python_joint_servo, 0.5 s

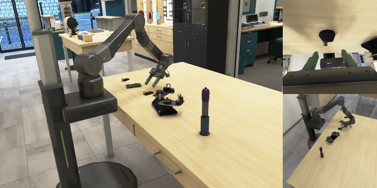R joints -20 70 62 5 97 5, 497 108 66, -75 -18 -64, 23 -97 1, 66. Torso joints 480. Base. Camera -254 -1373 619, 39 85 -35, 90 -44 -7
arm.servo_j([-0.343, 1.220, 1.089, 0.088, 1.700, 0.090])
arm.gripper.move(0.066)
torso.move(0.480)
base.move(0.000, 0.000, 0.000)

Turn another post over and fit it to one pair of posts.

arm.servo_j([-0.346, 1.272, 1.067, 0.100, 1.670, 0.097])
